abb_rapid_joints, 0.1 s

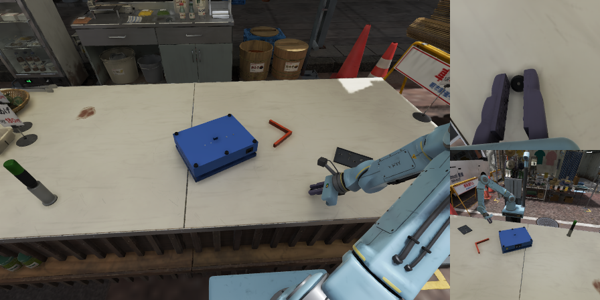R joints 58 48 22 120 39 39 23, 453 -172 34, 33 58 -75, 87 -49 0, 16. Torso joints 474. Base. Camera 20 180 703, 69 -4 -72, -6 -100 0
MoveAbsJ [57.7,48.2,22.0,119.6,38.9,38.9,23.0], vmax, fine, tool0;
g_MoveTo 16.2;
Set_torso [474.4];
Set_base [0.0,0.0,0.0];

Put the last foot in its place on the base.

MoveAbsJ [53.6,45.3,23.3,120.1,41.6,38.4,26.5], vmax, fine, tool0;
g_MoveTo 11.4;
Set_base [0.0,0.1,0.0];
